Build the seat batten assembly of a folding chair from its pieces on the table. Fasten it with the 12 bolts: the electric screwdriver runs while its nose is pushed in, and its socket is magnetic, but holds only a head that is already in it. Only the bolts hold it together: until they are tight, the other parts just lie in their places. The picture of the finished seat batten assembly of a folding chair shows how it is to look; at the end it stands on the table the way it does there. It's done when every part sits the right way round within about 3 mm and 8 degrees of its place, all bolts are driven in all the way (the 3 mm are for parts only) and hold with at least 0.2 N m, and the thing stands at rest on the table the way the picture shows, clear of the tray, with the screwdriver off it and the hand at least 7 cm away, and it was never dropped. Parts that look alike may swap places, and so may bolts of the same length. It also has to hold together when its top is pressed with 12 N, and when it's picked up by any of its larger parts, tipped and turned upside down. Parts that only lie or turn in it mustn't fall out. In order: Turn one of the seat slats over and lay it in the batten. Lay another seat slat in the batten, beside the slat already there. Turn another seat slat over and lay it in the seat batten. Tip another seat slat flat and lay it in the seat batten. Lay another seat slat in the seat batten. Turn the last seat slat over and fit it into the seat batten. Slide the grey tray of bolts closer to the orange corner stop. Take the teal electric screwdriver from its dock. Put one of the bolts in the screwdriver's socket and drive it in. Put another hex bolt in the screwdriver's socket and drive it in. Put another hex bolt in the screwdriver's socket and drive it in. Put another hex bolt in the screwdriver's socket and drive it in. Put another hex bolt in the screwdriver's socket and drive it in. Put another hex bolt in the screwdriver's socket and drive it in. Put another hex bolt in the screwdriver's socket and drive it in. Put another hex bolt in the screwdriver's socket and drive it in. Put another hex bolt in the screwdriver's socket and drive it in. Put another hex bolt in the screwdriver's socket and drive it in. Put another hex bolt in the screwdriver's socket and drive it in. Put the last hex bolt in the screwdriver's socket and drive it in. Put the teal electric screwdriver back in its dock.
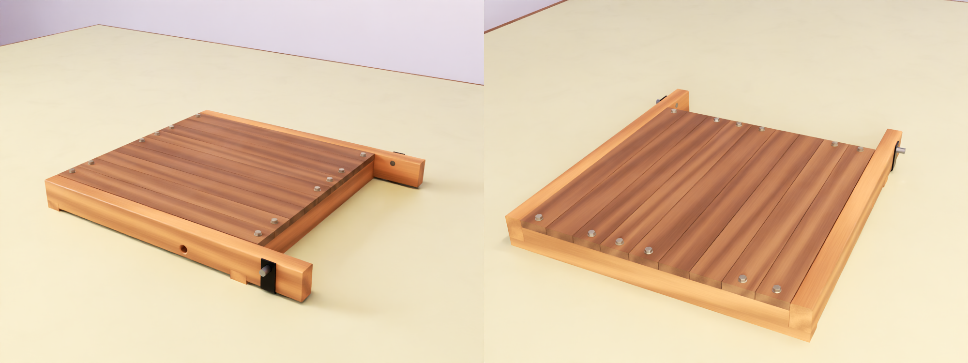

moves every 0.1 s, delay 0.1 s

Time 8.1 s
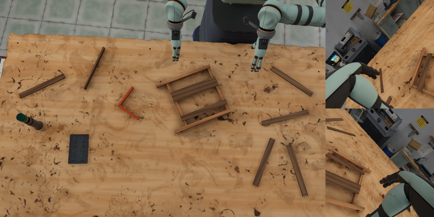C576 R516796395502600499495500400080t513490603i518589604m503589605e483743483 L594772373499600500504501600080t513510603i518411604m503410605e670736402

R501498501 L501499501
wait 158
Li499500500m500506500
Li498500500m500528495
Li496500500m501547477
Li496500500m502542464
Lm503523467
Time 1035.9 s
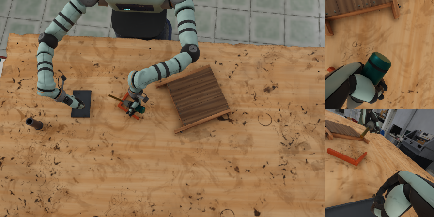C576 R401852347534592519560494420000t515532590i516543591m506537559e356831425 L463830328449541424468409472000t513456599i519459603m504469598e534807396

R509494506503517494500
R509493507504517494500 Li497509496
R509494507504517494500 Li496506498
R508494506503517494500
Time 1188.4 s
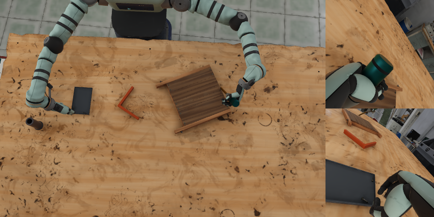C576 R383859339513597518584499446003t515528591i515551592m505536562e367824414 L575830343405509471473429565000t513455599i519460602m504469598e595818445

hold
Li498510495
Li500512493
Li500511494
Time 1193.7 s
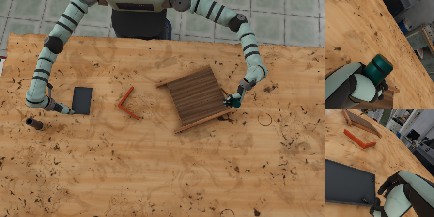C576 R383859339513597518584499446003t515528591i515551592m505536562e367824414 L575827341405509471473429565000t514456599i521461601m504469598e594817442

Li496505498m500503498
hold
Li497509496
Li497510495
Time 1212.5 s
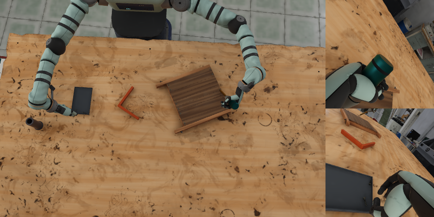C576 R386859337513597518584499446003t515528590i515551592m505536562e371823412 L573828339405509471473429565000t513455598i520460602m504469598e594818441

hold
hold
hold
hold
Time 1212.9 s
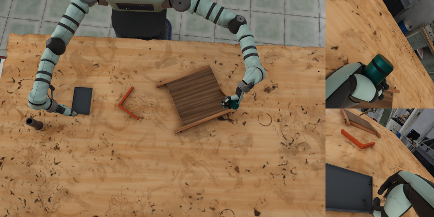C576 R386859337513597518584499446003t515528590i515551592m505536562e371823412 L573828339405509471473429565000t514455598i521461602m504469598e594818441

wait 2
Li495508496
Lt503491496
hold
Li496509495
hold
Lt505491496
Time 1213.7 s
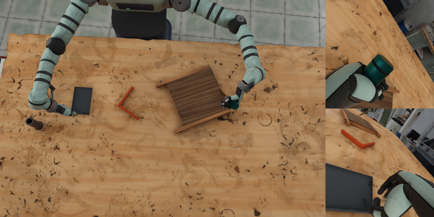C576 R386859337513597518584499446003t515528590i515551592m505536562e371823412 L573828339405509471473429565000t512455598i518460602m504469598e594818441

L499497503i499510495
L500496505
L501496507
L501496509
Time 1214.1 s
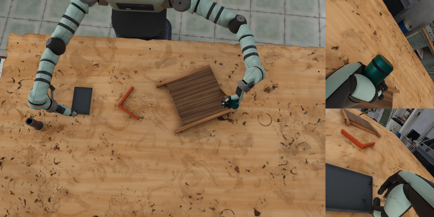C576 R386859337513597519584499446003t515528590i515551592m505536562e371823412 L573827340405509471473429565000t513455598i520461602m504469597e594817442

L501496510i496508496m499503498
L501497510
L499498508
L499499506m500502499
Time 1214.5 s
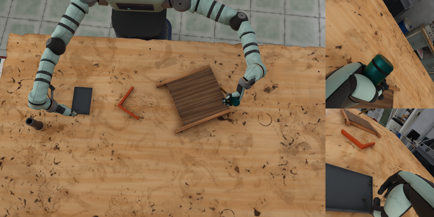C576 R386859337513597518584499446003t515528590i515551592m505536562e371823412 L574827344405509471473429565000t514455598i521461602m504470597e596816445

L499500505
L498500504
L498499504
L499499504t503491496m500503498
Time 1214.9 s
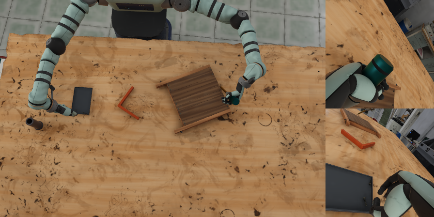C576 R386859337513597518584499446003t515528590i515551592m505536562e371823412 L574828345405509471473429565000t514455598i521461602m504469598e596816447

L499499504
hold
hold
Li495509495
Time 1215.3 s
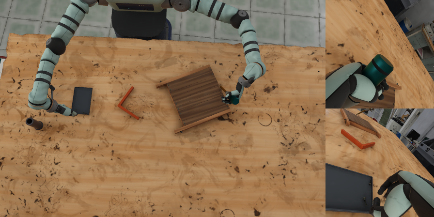C576 R386859337513597518584499446003t515528590i515551592m505536562e371823412 L574828345405509471473429565000t514455598i521461602m504470597e596816447

hold
hold
hold
hold
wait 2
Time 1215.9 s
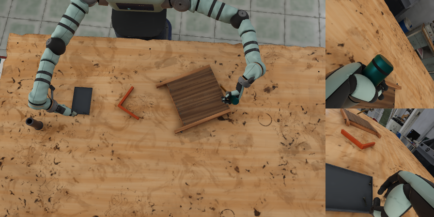C576 R386859337513597518584499446003t515528590i515551592m505536562e371823412 L574828345405509471473429565000t513455598i519461602m504470597e596816447

hold
hold
hold
hold
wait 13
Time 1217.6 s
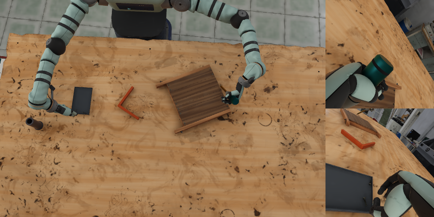C576 R386859337513597518584499446003t515528590i515551592m505536562e371823412 L574828345405509471473429565000t513455598i519461602m504470597e596816447

hold
hold
hold
hold
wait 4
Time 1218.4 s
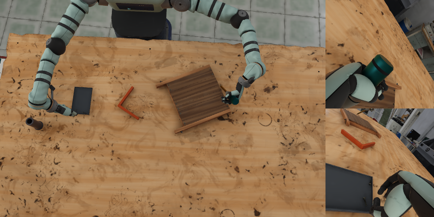C576 R386859337513597518584499446003t515528590i515551592m505536562e371823412 L574828345405509471473429565000t513455598i519461602m504470597e596816447

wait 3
Lm499503498
hold
hold
Lm500502498
L499495501m500502499
L499492499
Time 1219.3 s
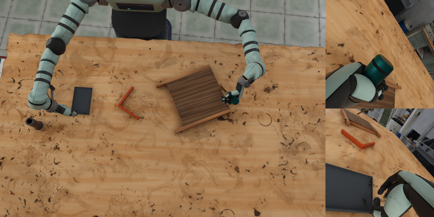C576 R386859337513597518584499446003t515528590i515551592m505536562e371823412 L574828345405509471473429565000t513455598i519461602m504470597e596816447

L499490498
L499490496m500503498
L498492497
hold
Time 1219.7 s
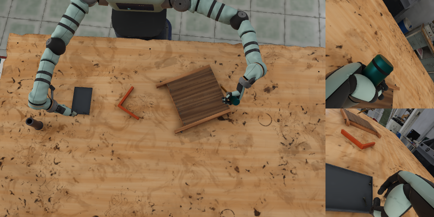C576 R386859337513597518584499446003t515528590i515551592m505536562e371823412 L574825343405509471473429565000t513455598i519461602m504470597e595816444

hold
hold
L499497502
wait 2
L499497502
hold
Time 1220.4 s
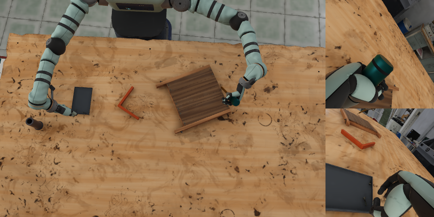C576 R386859337513597518584499446003t515528590i515551592m505536562e371823412 L574825343405509471473429565000t513455598i519461602m504470597e595816444

hold
hold
Lt505490495
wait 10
Lt504491496
hold
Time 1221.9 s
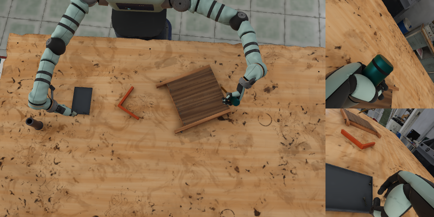C576 R386859337513597518584499446003t515528590i515551592m505536562e371823412 L574825343405509471473429565000t513455598i519461602m504470597e595816444

hold
hold
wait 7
Li497510495
hold
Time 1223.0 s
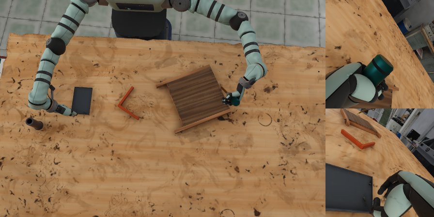C576 R386859337513597518584499446003t515528590i515551592m505536562e371823412 L574825343405509471473429565000t512455598i519461602m504470597e595816444

hold
Li498510495
Lt506490495i498509495
hold
Li497510495
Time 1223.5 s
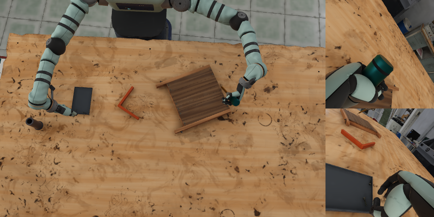C576 R386859337513597518584499446003t515528590i515551592m505536562e371823412 L574825343405509471473429565000t513455598i520461601m504470597e595816444

hold
Lt504491496
hold
hold
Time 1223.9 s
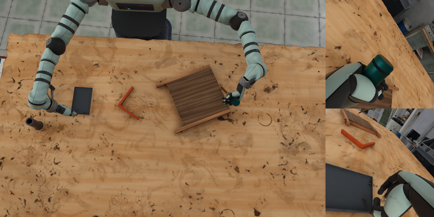C576 R386859337513597518584499446003t515528590i515551592m505536562e371823412 L574825343405509471473429565000t513455598i519461602m504470597e595816444

hold
hold
hold
hold
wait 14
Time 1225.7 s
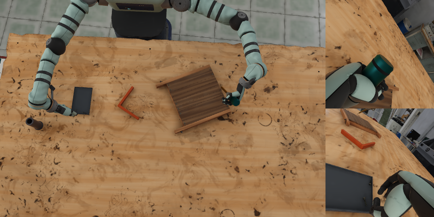C576 R386859337513597518584499446003t515528590i515551592m505536562e371823412 L574825343405509471473429565000t513455598i519461602m504470597e595816444

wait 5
L499499501
L500501500
L501503499
L501505498
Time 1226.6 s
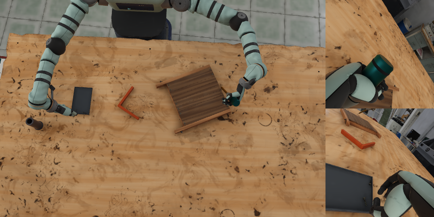C576 R386859337513597518584499446003t515528590i515551592m505536562e371823412 L574826342405509471473429565000t513455598i519461602m504470597e595817443

L501506498
L500504499
L499502501
L498501503
